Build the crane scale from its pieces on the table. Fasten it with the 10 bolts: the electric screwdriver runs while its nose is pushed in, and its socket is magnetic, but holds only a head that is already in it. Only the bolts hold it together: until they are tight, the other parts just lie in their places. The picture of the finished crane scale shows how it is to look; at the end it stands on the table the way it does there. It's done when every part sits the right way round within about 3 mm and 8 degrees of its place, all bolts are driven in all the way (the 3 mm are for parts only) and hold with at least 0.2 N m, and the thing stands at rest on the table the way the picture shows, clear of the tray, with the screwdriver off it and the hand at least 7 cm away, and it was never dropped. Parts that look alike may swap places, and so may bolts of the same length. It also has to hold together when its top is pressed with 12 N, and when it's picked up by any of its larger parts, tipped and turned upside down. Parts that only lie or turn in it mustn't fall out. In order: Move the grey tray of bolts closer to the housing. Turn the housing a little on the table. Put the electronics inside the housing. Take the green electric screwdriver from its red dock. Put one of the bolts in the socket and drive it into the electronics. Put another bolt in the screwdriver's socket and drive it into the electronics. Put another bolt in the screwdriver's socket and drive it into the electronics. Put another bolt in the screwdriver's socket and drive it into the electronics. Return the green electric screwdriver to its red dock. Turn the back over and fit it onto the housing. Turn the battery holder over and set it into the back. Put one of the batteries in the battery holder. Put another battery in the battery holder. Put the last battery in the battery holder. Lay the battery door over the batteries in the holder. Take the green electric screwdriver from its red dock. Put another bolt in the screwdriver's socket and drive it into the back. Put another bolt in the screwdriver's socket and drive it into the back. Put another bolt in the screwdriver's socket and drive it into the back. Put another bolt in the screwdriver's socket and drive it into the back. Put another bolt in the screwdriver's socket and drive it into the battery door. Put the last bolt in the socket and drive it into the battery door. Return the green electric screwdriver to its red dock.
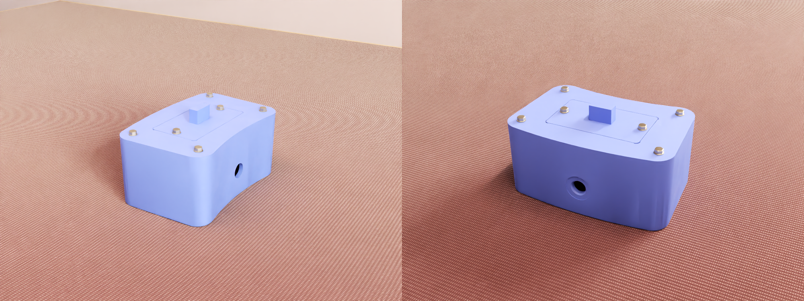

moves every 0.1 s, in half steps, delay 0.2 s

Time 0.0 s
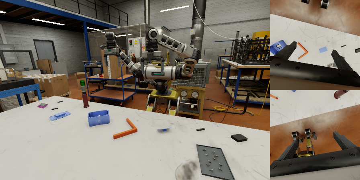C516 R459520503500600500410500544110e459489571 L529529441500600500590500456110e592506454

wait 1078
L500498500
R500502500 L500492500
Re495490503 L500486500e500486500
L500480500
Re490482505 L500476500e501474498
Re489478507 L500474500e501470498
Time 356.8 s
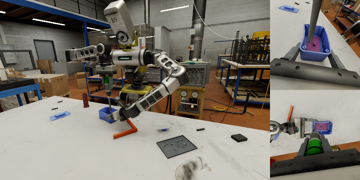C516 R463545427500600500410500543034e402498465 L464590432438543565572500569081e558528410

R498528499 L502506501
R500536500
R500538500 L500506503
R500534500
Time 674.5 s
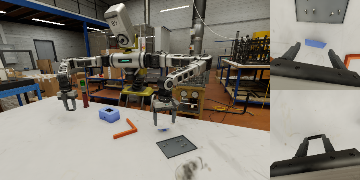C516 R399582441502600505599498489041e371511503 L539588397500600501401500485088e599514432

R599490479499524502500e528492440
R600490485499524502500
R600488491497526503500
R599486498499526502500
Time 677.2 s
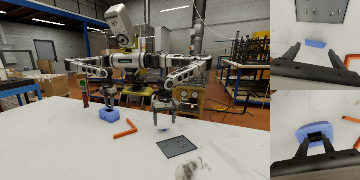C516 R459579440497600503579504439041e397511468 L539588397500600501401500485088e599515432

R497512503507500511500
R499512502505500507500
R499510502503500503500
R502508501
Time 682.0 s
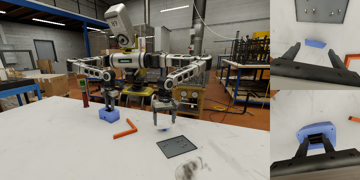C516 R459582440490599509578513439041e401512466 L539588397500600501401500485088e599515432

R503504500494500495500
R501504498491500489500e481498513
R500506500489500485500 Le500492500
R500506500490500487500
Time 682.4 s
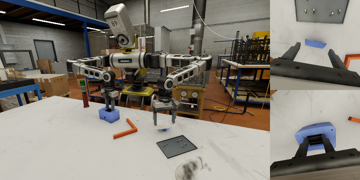C516 R459583440493600505579509439041e399512467 L539588397500600501401500485088e599515432

R500508500494500492500
R500508500
hold
hold
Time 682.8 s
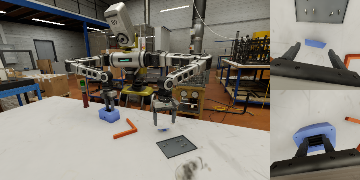C516 R459584440500600500579500439041e395513470 L539588397500600501401500485088e599514431

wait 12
L500504500
L500510500499498502500
L502518501
L502524501
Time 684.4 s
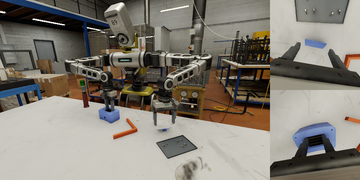C516 R459584440500600500579500439041e395513470 L539589398500600500401500485088e599514432

L500528500
L500530500
L500522500
L498512499
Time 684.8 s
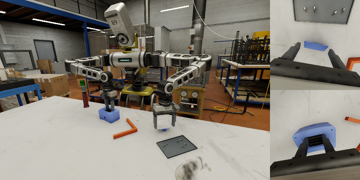C516 R459584440500600500579500439041e395513470 L539594398500600500401500484088e598515431

L498506499
hold
hold
L500500500498498499460
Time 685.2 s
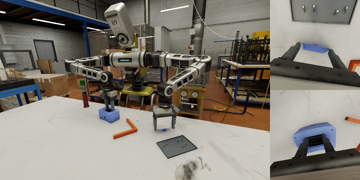C516 R459584440500600500579500439041e395513470 L539596398500600500401500484088e598516430

L500500500498498499460
L500500500500500500460
L501500498500500500490
L501500498500500500490
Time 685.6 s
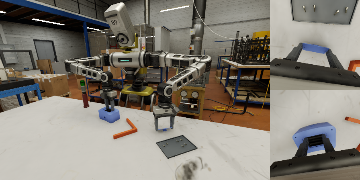C516 R459584440500600500579500439041e395513470 L539596398500600500401500484073e598516430

L500500500500500500490
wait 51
R500504500500500500515 L500496500
R500504500500500500505 L500488500
L499476502502502501500
L492464506503504503500
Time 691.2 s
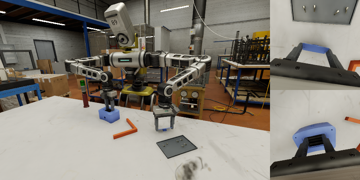C516 R459584440500600500579500439053e395513470 L539596398500600500401500484073e598516431

R500502500 L481460513505510507500
R500494500 L462470526508522515500
R500480500 L445484537513534522500
R499460502500500497500 L433492545517542530500
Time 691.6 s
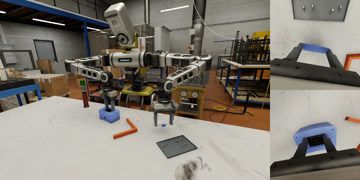C516 R459584440500600500579500439046e395513470 L536588400496600502401496489073e599514432

R497446503501500490500 L428494551517546536500
R497438503501504477500 L425492554516546537500
R497438503501508464475 L424486556513544540500
R495438503500510450500 L424480556512542542500e488504487
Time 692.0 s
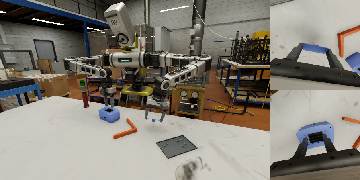C516 R459575441505600500579496439046e391509473 L522586410477596518405474519073e597516429

R492438504501510440500 L428474554508540543500
R489438504501510438500 L426470553505538546500
R489440504501512438500 L425466554505536549500
R488436505501512438500 L425458554506534552500
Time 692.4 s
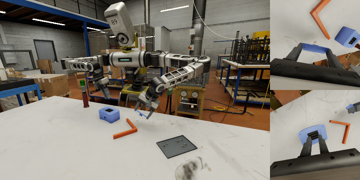C516 R458561441542591498567468433021e377513490 L506582421458584535428446542073e594518427

R486436507502512439500 L428454551501530554500
R486436507501510440500 L431450547500526555500
R488442505501508446500 L434444541499522557500
R492458504501506462500 L435438536496518557500e483524489
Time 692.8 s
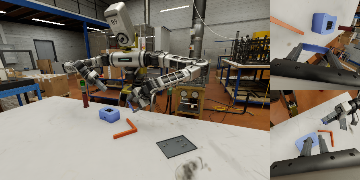C516 R455548443577563493540444428021e371520507 L490573433439562549465424554073e590522424

R496476502501504477500 L437436533493512560500
R499490502502502488500 L438432526492508562500
L441432520491502560500
L443436515489496556500
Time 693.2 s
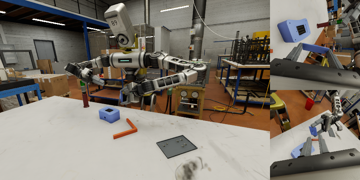C516 R453540443590543490522436427021e370525513 L476559441424534556507419559073e587529423

L450442510490492549500
L463456503493492536500
L479474500496494523500
L490490499497496510500
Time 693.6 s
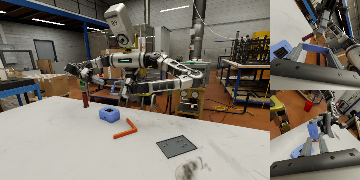C516 R453540443590542490521436426021e370525513 L465546443415507552534432565073e582538423

hold
L500500500500500500500
hold
hold
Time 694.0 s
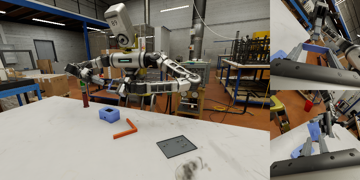C516 R453540443590542490522436426021e370525513 L463544443413502550537435567073e582540424

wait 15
R503500500
R510502501498500499500
R521506500
R531512500500498497500
R537514500500498497500
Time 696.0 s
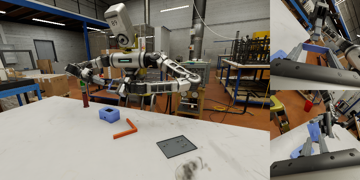C516 R455540443590541490521435427021e371525512 L463544443414502550537435567073e582540424

R534514497
R525510498
R514508499
R506504500
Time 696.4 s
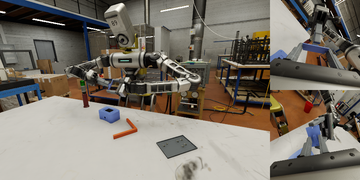C516 R462543443591540491521435427021e372528508 L463544443414502550537435567073e582540424

hold
hold
R500500500500500500478
hold
hold
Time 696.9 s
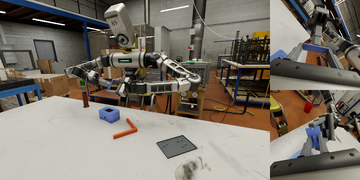C516 R463544443591540490521435427019e372528508 L463544443414502550537435567073e582540424

hold
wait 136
L500500500500500500515
hold
hold
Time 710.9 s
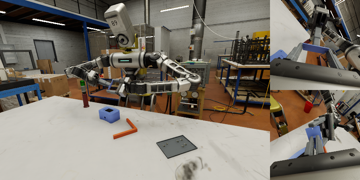C516 R463544443591540490521435427006e372528508 L463544443414502550537435567079e582540424

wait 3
L505500497
R497498500 L515500492
R492498501 L526504482500500497500
R483496501499496502500 L538510474501500493500
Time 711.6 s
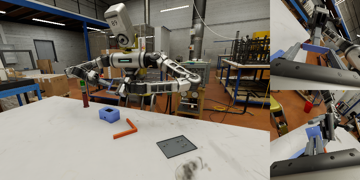C516 R463544443591540490521435427006e372528508 L463544443414502550537435567088e583539425

R479498503499488507500 L546524468504500483500
R482508506497476516500 L545546462507502467500
R489520507495464525500 L543564458510500454460
R495530506494454529500 L543572453513496445460
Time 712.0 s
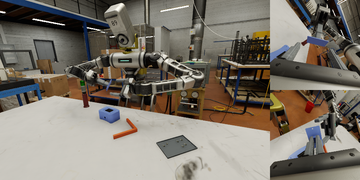C516 R459543444590544496528435429006e372526506 L472548437414509550531431565088e589533426

R499534504493450533500 L548572449512490442460
R499536504491448535500 L552572445510486442460
R497536503490448533500 L558568441510482442467
R496536499485448530500 L562562437508476444500
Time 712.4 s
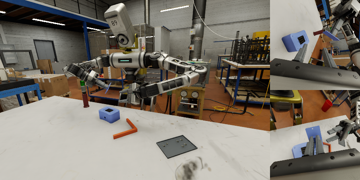C516 R458550445575562521563442448006e378523491 L482563427421538549498419559028e591527426

R495534496481448528500 L566556435507472446500
R495532496478450526500 L566550435507470448500
R497532495476450525500 L567544436506466450500e503476497
R498532493475448523500 L570538436505464451500
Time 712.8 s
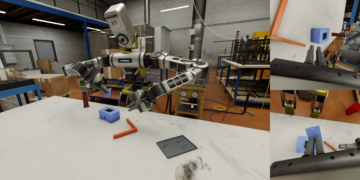C516 R457557445548580537588455483006e386519479 L495576413435565539456426550009e592522426

R499532492472448521500e529478469 L574532437503462453500
R498530490470450517500 L579530441502460454500
R499530489468450512500 L580524442499456455500
R502532488468448510500 L581518445498454456500
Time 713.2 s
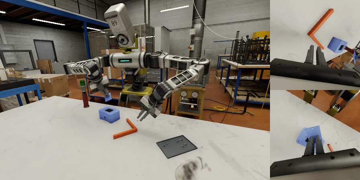C516 R457564443519592533592471526006e392516472 L510584400452584526421446530009e593518426

R503530487468450507500 L581510445497454461500
R505530488468450504500 L586506445496452462500
R505530488471456504500 L588506446493452462500
R502532491479468503500 L584504451493452465500
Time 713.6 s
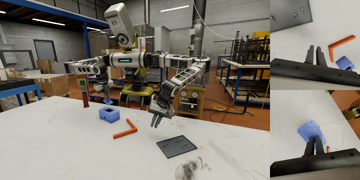C516 R457571440504599515577488563006e394516471 L528587388474596512404474501009e595516427

R502528494486480501500 L573506457492456469500
R500520497 L556514469494466476500
R500510500497498500500 L537522481496480486500
L518524491498492493500
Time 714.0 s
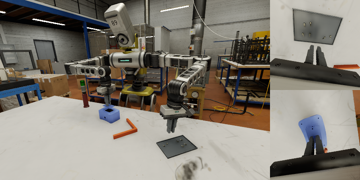C516 R458577439500600500561500579006e394518472 L545588378496600501405496469009e595516427

L504520498
hold
hold
hold
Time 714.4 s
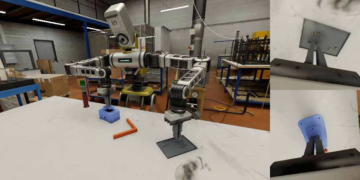C516 R458578439500600500561500579006e393518472 L548593376500600500407500463009e594517427

hold
L500500500
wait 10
R501504498493498502500
R501508496485498503500
R501510498482500503500
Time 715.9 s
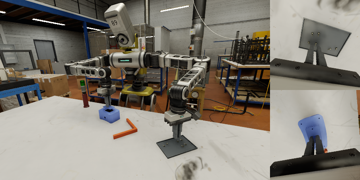C516 R458578439499600498561502579006e394518472 L548593376500600500407500463009e595517427

R501510498482500503500
R501510498485500503500
R501510498489500501500
R498510499
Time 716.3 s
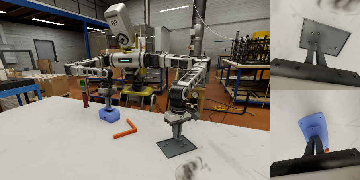C516 R458580438497599485560513579006e393519472 L548593376500600500407500463009e595517427

R499510502
R497506503500500503500
R495502503502500504500
R495504503506500505500
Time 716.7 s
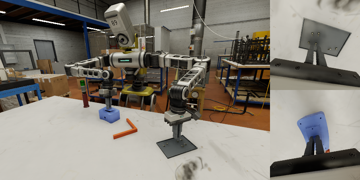C516 R458582438497598483560516578006e392519473 L548593376500600500407500463009e595517427

R499504502509502508500
R502504504508502506500
R503504505506500500500
R502504504508500494500
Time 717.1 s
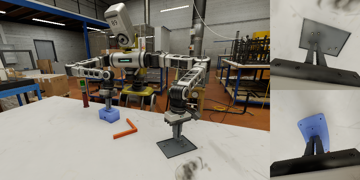C516 R458582439492599488560514579006e395519471 L548593376500600500407500463009e595517427

R502504501512500492500
R500504500512500492500
R502504501512500492500
R502504501511498493500
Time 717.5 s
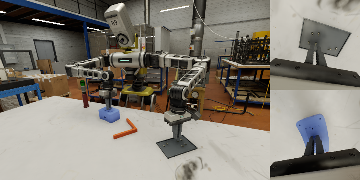C516 R458583439497600495560506579006e394520471 L548593376500600500407500463009e595517427

R502504501
R500504500501502498500
R499504502501506498500
hold
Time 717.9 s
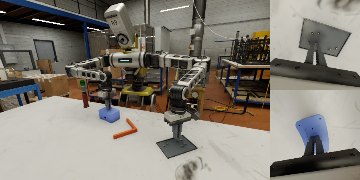C516 R458583439500600500560501580006e394521472 L548593376500600500407500463009e595517427

R500504503500500500500
hold
hold
hold
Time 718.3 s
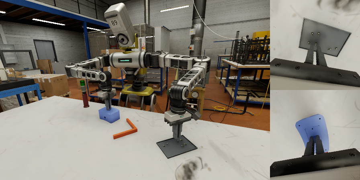C516 R458583439500600500561500579006e394521472 L548593376500600500407500463009e595517427

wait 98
R500504500500500500514
R500504500500500500511
R500502500
hold
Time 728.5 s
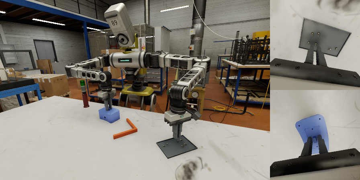C516 R458584439500600500561500579017e394521472 L548593376500600500407500463009e595517427

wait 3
R500494500
R500484500
R499468502500498500500
R496456502500496500540
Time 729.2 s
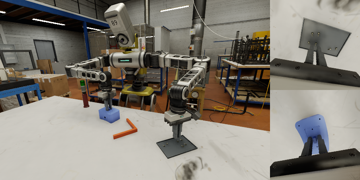C516 R458583439500600500561500579017e394520472 L548593376500600500407500463009e595517427

R480446504500488500540
R460444510500476500527
R440444518500464500500
R428444520502454501500
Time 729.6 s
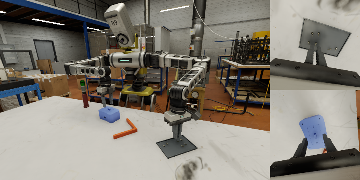C516 R455573440500600500556500583059e390514475 L548593376500600500407500463009e595517427

R420444524502448501500
R417446527500446500500
R417448532500444500500
R422450533502444501500
